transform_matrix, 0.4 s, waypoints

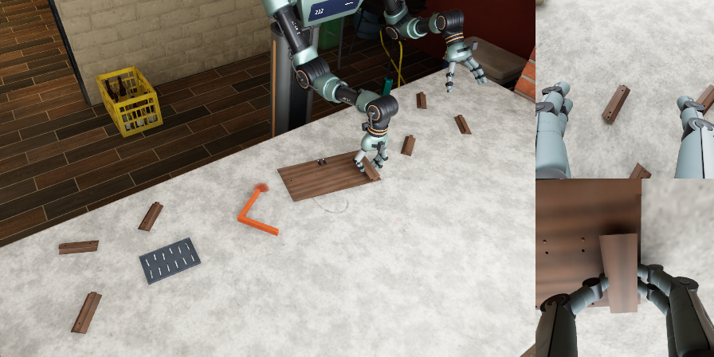R 587 -178 23, 0 0 -100, 24 97 0, 23, tips 0 -24 144, 12 16 146, -12 16 146. L 547 289 164, 69 -12 -71, -17 -99 0, 126, tips 0 75 145, 12 -74 147, -12 -74 147. Base. Camera 1258 -1000 964, -60 38 -70, 53 85 0
right matrix: -0.971 0.238 0.003 0.587 0.238 0.971 0.003 -0.178 -0.003 0.003 -1.000 0.023; gripper: 0.023; thumb: 0.000 -0.024 0.144; index: 0.012 0.016 0.146; middle: -0.012 0.016 0.146
left matrix: 0.699 -0.171 0.695 0.547 -0.119 -0.985 -0.123 0.289 0.705 0.003 -0.709 0.164; gripper: 0.126; thumb: 0.000 0.075 0.145; index: 0.012 -0.074 0.147; middle: -0.012 -0.074 0.147
base: 0.000 0.000 0.000

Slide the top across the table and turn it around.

right matrix: -0.894 0.448 0.001 0.607 0.448 0.894 0.000 -0.195 -0.001 0.000 -1.000 0.020; gripper: 0.009; thumb: 0.000 -0.015 0.142; index: 0.012 0.006 0.143; middle: -0.012 0.006 0.143
left matrix: 0.699 -0.171 0.694 0.548 -0.119 -0.985 -0.123 0.289 0.705 0.003 -0.709 0.164
